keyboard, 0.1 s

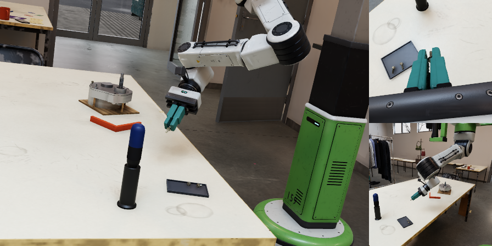R 28 407 1414, -29 61 -74, -93 0 36, 8. Base. Camera 553, 5 27 96, 99 -17 0

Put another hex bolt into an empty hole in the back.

> a11 r6 w18 i2 e1 l1 x1
